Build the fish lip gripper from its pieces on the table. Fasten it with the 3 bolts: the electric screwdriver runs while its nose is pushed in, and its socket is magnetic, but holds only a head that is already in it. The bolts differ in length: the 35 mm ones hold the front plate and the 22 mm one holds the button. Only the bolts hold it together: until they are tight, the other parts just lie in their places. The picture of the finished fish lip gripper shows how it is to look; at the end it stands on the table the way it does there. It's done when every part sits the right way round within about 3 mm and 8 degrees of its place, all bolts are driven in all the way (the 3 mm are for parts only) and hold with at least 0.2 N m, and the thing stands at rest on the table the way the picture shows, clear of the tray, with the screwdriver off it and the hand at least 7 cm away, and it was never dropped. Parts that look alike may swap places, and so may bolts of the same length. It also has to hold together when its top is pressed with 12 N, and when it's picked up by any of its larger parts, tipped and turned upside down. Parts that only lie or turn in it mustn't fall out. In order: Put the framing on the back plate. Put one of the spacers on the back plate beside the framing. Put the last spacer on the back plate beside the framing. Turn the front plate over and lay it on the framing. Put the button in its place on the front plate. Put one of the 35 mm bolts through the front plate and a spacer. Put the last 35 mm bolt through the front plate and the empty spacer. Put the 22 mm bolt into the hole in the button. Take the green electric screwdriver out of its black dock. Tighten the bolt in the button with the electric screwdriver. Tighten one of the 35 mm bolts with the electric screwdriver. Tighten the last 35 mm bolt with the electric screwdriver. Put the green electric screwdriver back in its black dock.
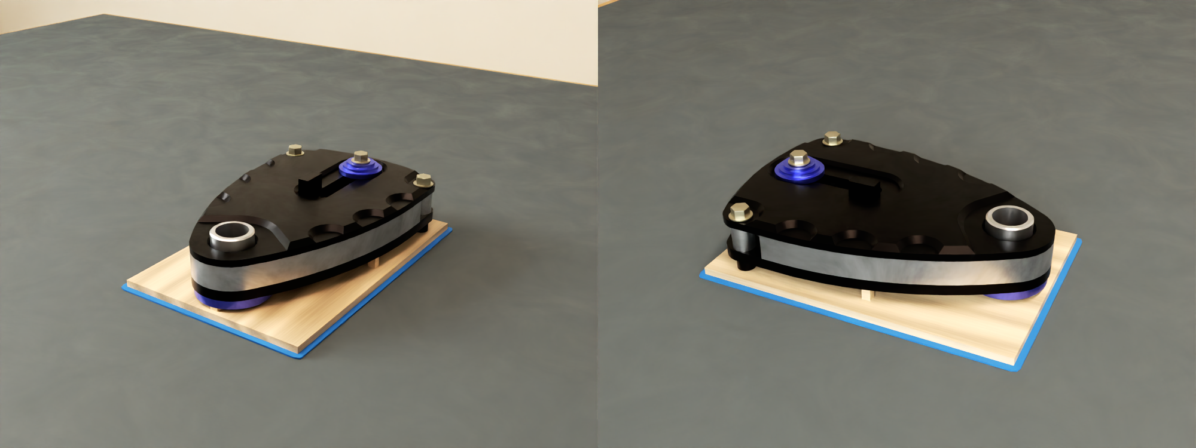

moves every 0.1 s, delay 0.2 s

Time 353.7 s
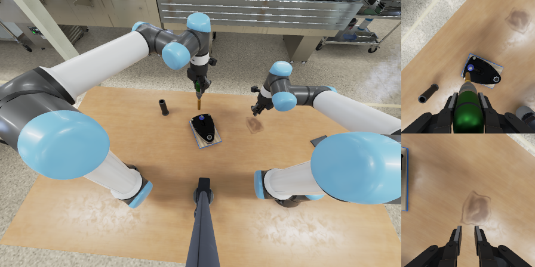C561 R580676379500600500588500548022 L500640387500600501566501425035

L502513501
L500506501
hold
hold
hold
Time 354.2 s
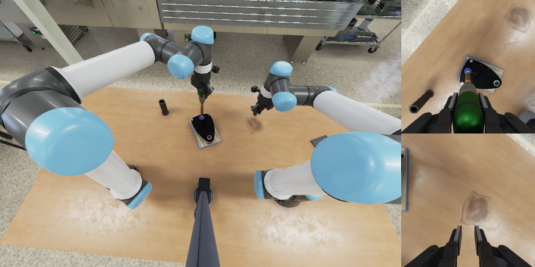C562 R580676377499600500588500547022 L503648385501600501564500424035

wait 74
L500500500499501500500
L499502500
L499504501499500499500
L500505501
L500505500
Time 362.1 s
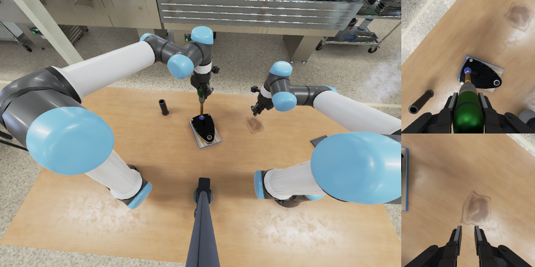C561 R580676379499600500588500548022 L502649387501600500565499424035

L500505500
L500505500
L500505500
L500505500
L500505500
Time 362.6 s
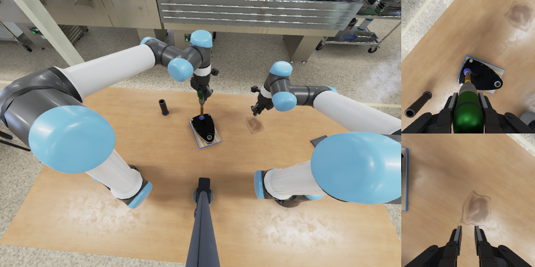C562 R580676377499600500588500547022 L503652385501600500564499423035

L500505500
L500505500
L500505500
L500505500
L500506499
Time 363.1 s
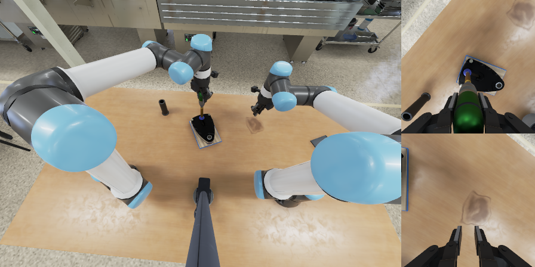C562 R580676377499600500588500547022 L503655385501600500564499423035

hold
hold
L500504500
L500505499
hold
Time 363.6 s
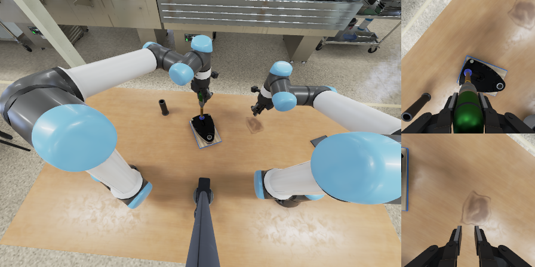C561 R580676379499600500588500548022 L502656387501600500565500424035

L500502499
L500504499
L500504499
hold
L500504500
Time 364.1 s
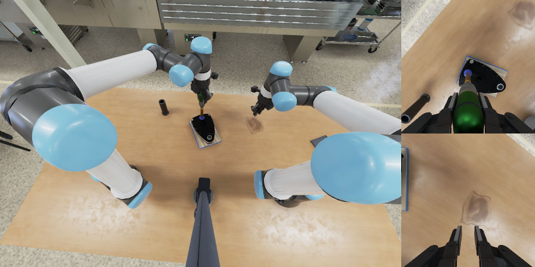C561 R580676379499600500588500548022 L502657387501600501565499424035

hold
hold
L500504499
hold
hold
